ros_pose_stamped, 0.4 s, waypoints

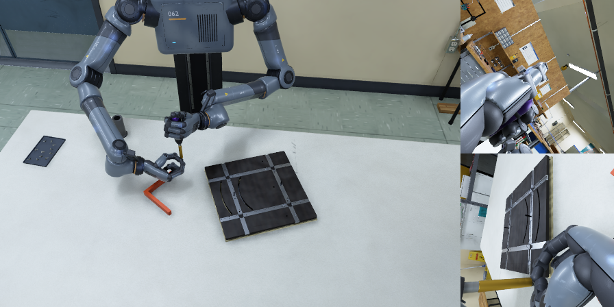R 489 -63 91, -58 81 6, 64 51 -57, 0, tips 15 42 107, 24 49 109, 6 45 63, -14 43 56. L 480 -118 273, -5 -97 25, -98 1 -17, 0, tips 68 -95 79, 25 -47 84, 6 -38 75, -13 -40 73. Base. Camera 1411 43 1087, -69 5 -73, 7 100 0
right_pose: {position: {x: 0.4891, y: -0.0629, z: 0.0910}, orientation: {x: -0.481, y: -0.488, z: -0.122, w: 0.718}}
right_gripper: {position: 0.0000}
right_thumb: {thumb_x: 0.0155, thumb_y: 0.0423, thumb_z: 0.1071}
right_index: {index_x: 0.0241, index_y: 0.0486, index_z: 0.1087}
right_middle: {middle_x: 0.0056, middle_y: 0.0452, middle_z: 0.0635}
right_ring: {ring_x: -0.0136, ring_y: 0.0430, ring_z: 0.0564}
left_pose: {position: {x: 0.4798, y: -0.1183, z: 0.2732}, orientation: {x: 0.380, y: -0.482, z: 0.592, w: 0.522}}
left_gripper: {position: 0.0000}
left_thumb: {thumb_x: 0.0682, thumb_y: -0.0945, thumb_z: 0.0791}
left_index: {index_x: 0.0246, index_y: -0.0469, index_z: 0.0840}
left_middle: {middle_x: 0.0056, middle_y: -0.0383, middle_z: 0.0746}
left_ring: {ring_x: -0.0129, ring_y: -0.0397, ring_z: 0.0735}
base: {forward: 0.0000, left: 0.0000, turn_left: 0.000}

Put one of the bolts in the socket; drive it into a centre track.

right_pose: {position: {x: 0.4888, y: -0.0633, z: 0.0911}, orientation: {x: -0.481, y: -0.488, z: -0.122, w: 0.718}}
right_thumb: {thumb_x: 0.0185, thumb_y: 0.0471, thumb_z: 0.1049}
right_index: {index_x: 0.0241, index_y: 0.0426, index_z: 0.1046}
right_middle: {middle_x: 0.0056, middle_y: 0.0452, middle_z: 0.0634}
right_ring: {ring_x: -0.0134, ring_y: 0.0432, ring_z: 0.0570}
left_pose: {position: {x: 0.4803, y: -0.1175, z: 0.2826}, orientation: {x: 0.381, y: -0.484, z: 0.592, w: 0.521}}
left_thumb: {thumb_x: 0.0672, thumb_y: -0.0953, thumb_z: 0.0793}
left_index: {index_x: 0.0247, index_y: -0.0473, index_z: 0.0821}
left_middle: {middle_x: 0.0056, middle_y: -0.0394, middle_z: 0.0708}
left_ring: {ring_x: -0.0130, ring_y: -0.0405, ring_z: 0.0712}
